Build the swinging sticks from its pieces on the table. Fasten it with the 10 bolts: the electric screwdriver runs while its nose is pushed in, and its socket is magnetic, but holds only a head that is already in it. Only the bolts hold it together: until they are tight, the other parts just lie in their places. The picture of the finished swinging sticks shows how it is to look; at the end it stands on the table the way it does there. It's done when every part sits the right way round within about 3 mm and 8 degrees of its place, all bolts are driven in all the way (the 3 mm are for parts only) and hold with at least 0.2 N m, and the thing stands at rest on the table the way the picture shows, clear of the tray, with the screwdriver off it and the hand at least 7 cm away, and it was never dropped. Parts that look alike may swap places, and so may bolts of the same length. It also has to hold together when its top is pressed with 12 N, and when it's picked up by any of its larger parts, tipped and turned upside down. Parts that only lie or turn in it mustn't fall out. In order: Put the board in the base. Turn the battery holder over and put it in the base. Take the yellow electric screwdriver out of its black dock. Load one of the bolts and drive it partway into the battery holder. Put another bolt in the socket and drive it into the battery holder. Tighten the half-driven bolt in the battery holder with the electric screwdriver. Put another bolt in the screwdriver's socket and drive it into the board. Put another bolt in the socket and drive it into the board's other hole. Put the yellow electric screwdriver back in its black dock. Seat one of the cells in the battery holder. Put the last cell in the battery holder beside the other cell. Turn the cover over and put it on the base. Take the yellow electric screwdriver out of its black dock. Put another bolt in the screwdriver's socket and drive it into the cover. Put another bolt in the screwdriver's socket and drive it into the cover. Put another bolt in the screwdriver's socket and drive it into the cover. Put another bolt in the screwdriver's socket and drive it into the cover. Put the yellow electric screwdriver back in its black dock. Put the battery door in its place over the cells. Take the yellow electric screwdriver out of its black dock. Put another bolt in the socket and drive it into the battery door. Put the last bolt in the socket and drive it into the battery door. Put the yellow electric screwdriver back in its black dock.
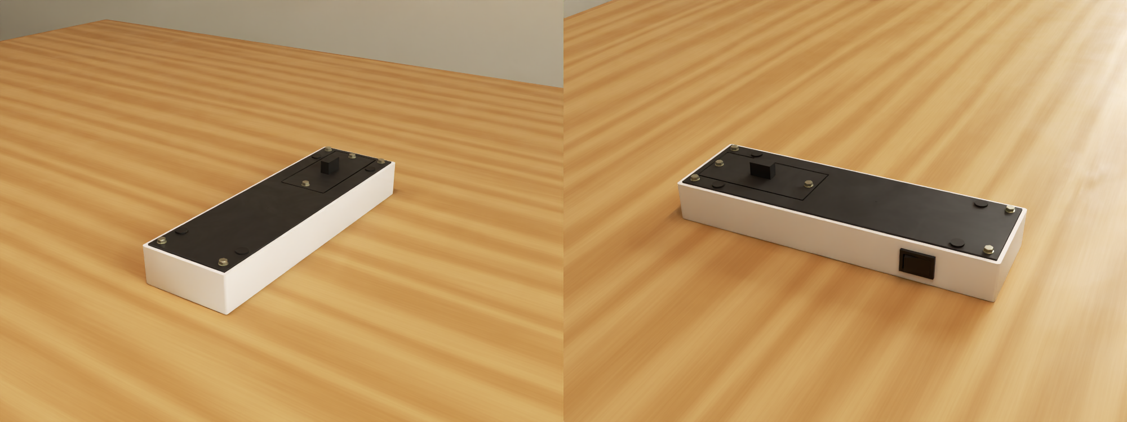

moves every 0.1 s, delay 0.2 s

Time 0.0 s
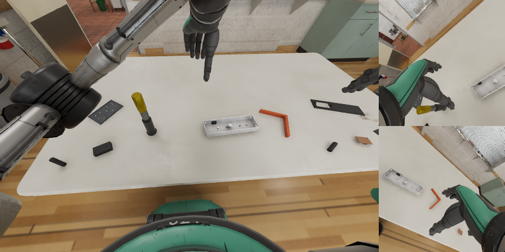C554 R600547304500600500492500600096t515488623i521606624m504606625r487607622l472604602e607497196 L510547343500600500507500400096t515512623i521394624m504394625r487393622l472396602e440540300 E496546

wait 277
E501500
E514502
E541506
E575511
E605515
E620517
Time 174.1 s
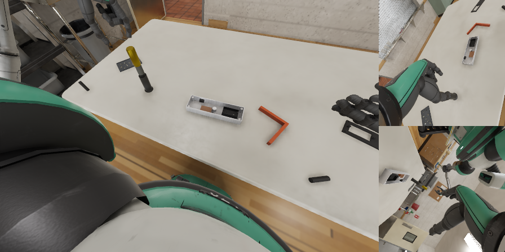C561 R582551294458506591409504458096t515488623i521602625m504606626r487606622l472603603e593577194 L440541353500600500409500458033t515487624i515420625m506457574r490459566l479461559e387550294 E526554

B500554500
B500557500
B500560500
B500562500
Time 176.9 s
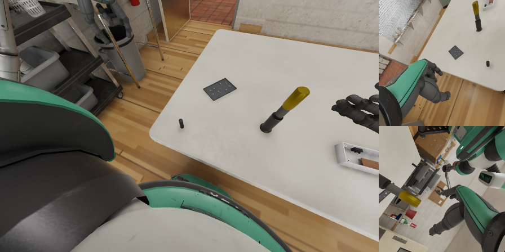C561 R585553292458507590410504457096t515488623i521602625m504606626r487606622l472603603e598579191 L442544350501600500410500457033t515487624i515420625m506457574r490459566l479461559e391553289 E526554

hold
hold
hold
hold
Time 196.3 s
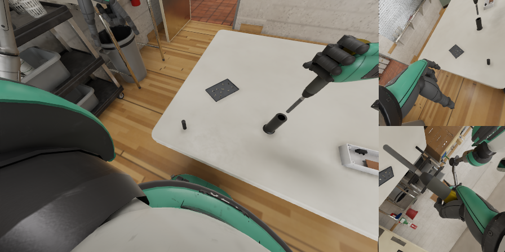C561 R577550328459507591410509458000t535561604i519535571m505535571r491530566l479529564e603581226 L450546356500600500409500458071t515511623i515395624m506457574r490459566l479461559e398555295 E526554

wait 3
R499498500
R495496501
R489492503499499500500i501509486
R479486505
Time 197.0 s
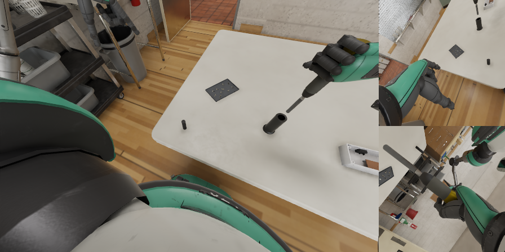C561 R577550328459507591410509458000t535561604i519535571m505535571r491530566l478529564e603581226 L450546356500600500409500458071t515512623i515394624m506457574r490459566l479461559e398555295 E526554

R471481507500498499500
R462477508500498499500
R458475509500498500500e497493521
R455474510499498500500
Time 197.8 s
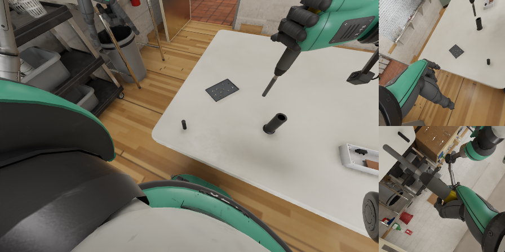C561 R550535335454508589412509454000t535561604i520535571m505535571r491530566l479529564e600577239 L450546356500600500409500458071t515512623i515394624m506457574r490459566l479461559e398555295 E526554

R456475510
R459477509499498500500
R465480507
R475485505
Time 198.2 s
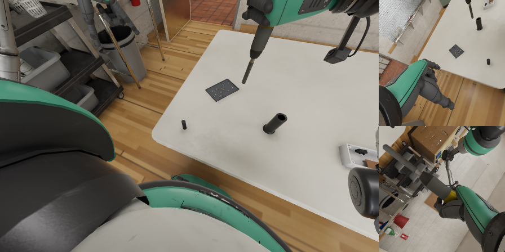C561 R532525340451508587413510451000t535561604i520535571m505535571r491530566l479529564e595572251 L450546356500600500409500458071t515512623i515394624m506457574r490459566l479461559e398555295 E526554

R485491503500499500500
R494495502
hold
Rr499510487
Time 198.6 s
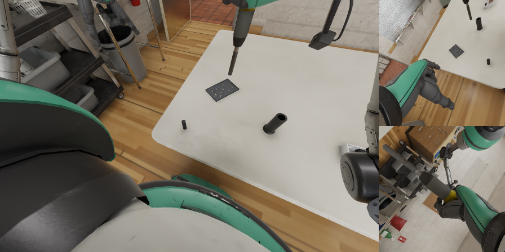C561 R523520342450508586414510449000t535561604i520535571m505535571r491530566l479529564e591568259 L450546356500600500409500458071t515512623i515394624m506457574r490459566l479461559e398555295 E526554

hold
R500499499
hold
B501498497
B502490486
B505479470
B507467454
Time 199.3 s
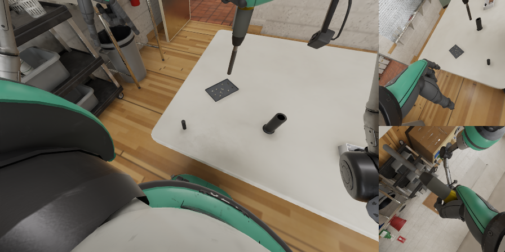C561 R523520342450508586414510450000t535561604i520535571m505535571r491530566l479529564e591568259 L450546356501600500409500458071t515512623i515394624m506457574r490459566l479461559e399555295 E526554

B509457441
B509450431
B510448427
B510448427
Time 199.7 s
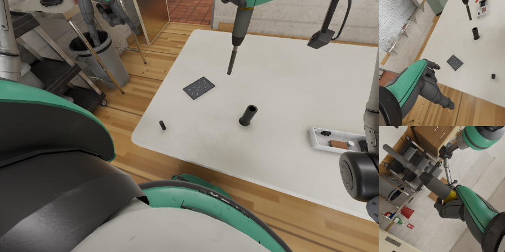C561 R524521338452508587413510452000t535561604i520535571m505535571r491530566l479529564e587568256 L452547354501600499408500460071t515512623i515394624m506457574r490459566l479461559e395556292 E526554

B509451431
B508457440
B507467453
B505478470
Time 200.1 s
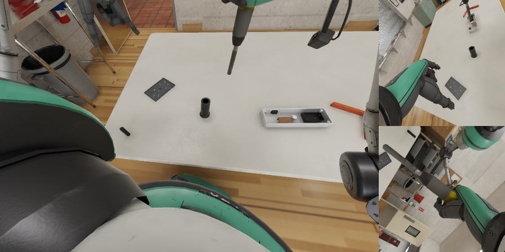C560 R522519338451508587414509451000t535561604i520535571m505535571r491530566l479529564e586567257 L450545353500600499409500460071t515512623i515394624m506457574r490459566l479461559e393554292 E526554

B502491486
hold
hold
hold
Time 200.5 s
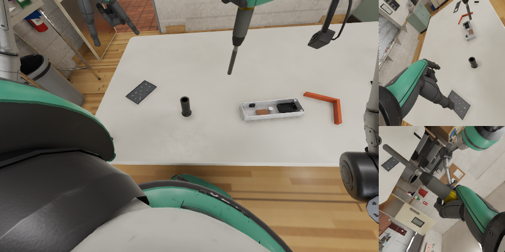C561 R516520341448507585415509448000t535561604i520535571m505535571r491530566l479529564e585568260 L442546354500600500410500456071t515512623i515394624m506457574r490459566l479461559e391555293 E526554

hold
hold
hold
hold
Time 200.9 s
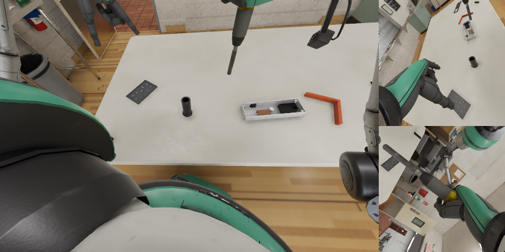C561 R521517340451508587414510450000t535561604i520535571m505535571r491530566l479529564e588564257 L448543354500600500409500459071t515512623i515394624m506457574r490459566l479461559e396552294 E526554

Ri499509486
hold
hold
Ri500509486
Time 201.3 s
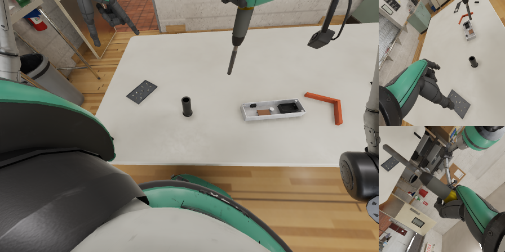C561 R520517340451508587414510450000t535561604i519535571m505535571r491530566l479529564e588564257 L448543354501600500409500459071t515512623i515394624m506457574r490459566l479461559e396552294 E526554

hold
hold
hold
Rl499509481
hold
hold
hold
Ri501509486
hold
hold
hold
Rl500510481
hold
hold
hold
hold
hold
hold
Rr498510487
hold
hold
hold
hold
Ri500509486
Rl500510482
hold
hold
hold
Rm500508485
hold
hold
Rm499508485
hold
Rl499509482
hold
hold
Rr499511487
hold
hold
hold
hold
hold
hold
hold
hold
hold
Rm498508485
Rl500510482
hold
Rm499508485
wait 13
Ri501509486
hold
hold
hold
Rm500508485
hold
Ri500509486r498510487
Rm499508485
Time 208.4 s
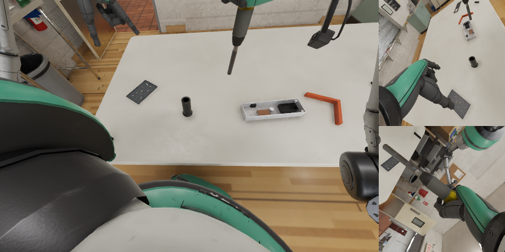C561 R520517340451508587414510450000t535561604i520535571m506535571r491530566l479529564e588564257 L447543354500600500409500459071t515512623i515394624m506457574r490459566l479461559e396552294 E526554

hold
L500501500t500491501i500504501
L499505501500499500500t500485502i500509502e498501497
L497511503500497500500t500485499i500512501e497503493
L495518505500495500500t500488493i500514496e497508489
L494525507501494500500t501489486i500511492
L493532509501492500500t501490485i500511485
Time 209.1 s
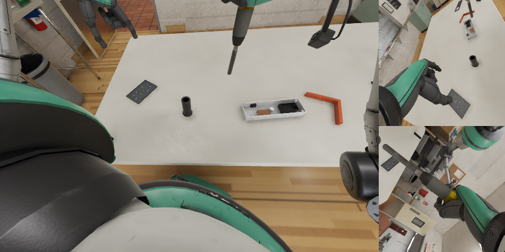C561 R520517340451508587414510450000t535561604i520535571m506535571r491530566l479529564e588564257 L447545355500600499410500457054t515499624i515404626m506457574r490459566l479461559e395552293 E526554

L492535510501491500500t501490489i501511486
L491537511500491500500t501488494i501511491
Rl499509482 L491536511500491500500t501490498i501510497
L492536511501491500500t501489499i501510499
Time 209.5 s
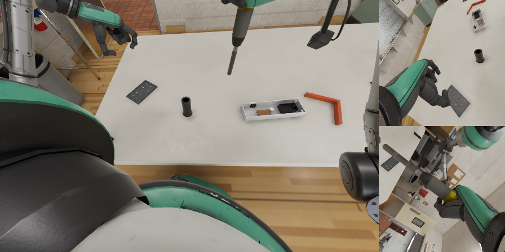C561 R520517340451508587414510450000t535561604i520535571m506535571r491530566l479529564e588565257 L444557359501600500415501448031t516485609i516421611m506457574r490459566l479461559e396560288 E526554

L492536511501491500500i502512500
L492536511501491500500i501510500
L492537511501491500500t500497500i500505500
Rm498508485 L492537511501491500500t500495500i500503500
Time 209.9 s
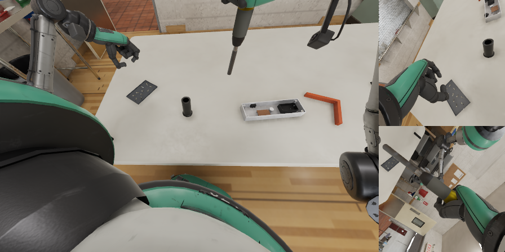C561 R520517340451508587414510450000t535561604i520535571m506535571r491530566l478529564e588564257 L441574364501600500423501436009t517471606i518436608m506457574r490459566l479461559e398567283 E526554

L491538512501491500500t500502499i501505498r500500499
L491540512501491500500t501495496i502511495m500500497r500500497l500500498
Rm499508485 L490542513501490500500t501488493i503515491l501500497
L490545514501489500500t501487494m500500497r500500497
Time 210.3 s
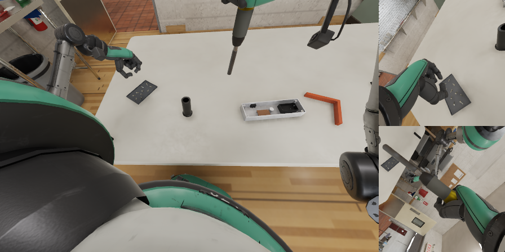C561 R520517340451508587414510450000t535561604i520535571m505535571r491530566l478529564e588564257 L437589369501600501431502427004t517468606i519442607m506457574r490459566l479461559e400573278 E526554

Rl500510482 L489545514501489500500t499505504i498491505m500500502r500500502l500500502
L490543513501490500500t499504504i498491505m500500503r500500502l500500502
L492535511501491500500
L494524507501493500500r500500501l500500501
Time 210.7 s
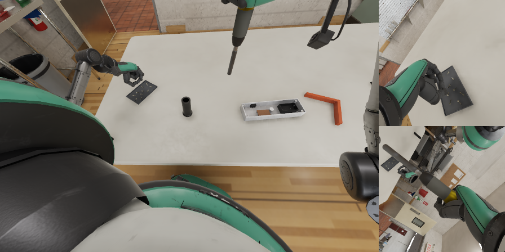C561 R520517340451508587414510450000t535561604i520535571m505535571r491530566l478529564e588564257 L433608375502600502443502418000t518463604i520447605m506457572r490460564l479461558e404577275 E526554

Rr499511487 L497513504501496500500
L499505501
L500501500
hold
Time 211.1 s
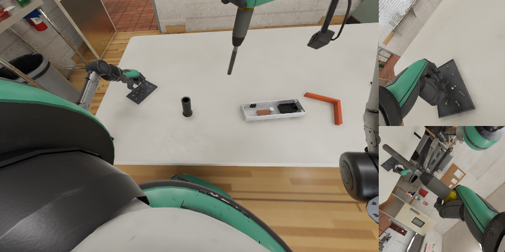C561 R520517340451508587414510450000t535561604i520535571m505535571r491530566l479529564e588564257 L431617378502600503450503414002t517466606i518441608m506457574r490460566l479461560e407580274 E526554

hold
hold
hold
hold
hold
hold
Rm500508485
hold
hold
Rm499508485
hold
hold
hold
hold
L500500500
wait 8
Rm498508485
hold
hold
hold
Rm499508485 L500501500
L499504500
L499508499
Rr498511488 L499510499
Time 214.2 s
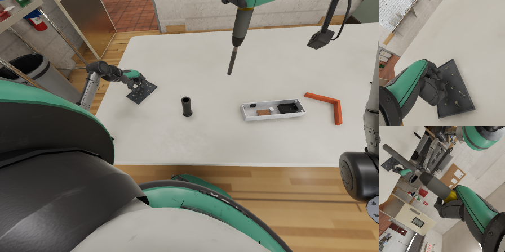C561 R520517340451508587414510450000t535561604i520535571m505535571r491530566l479529564e588565257 L431617378502600503450503414002t517466606i518441608m506457574r490460566l479461560e407580274 E526554

L500509499501499500500
L500506500
hold
hold
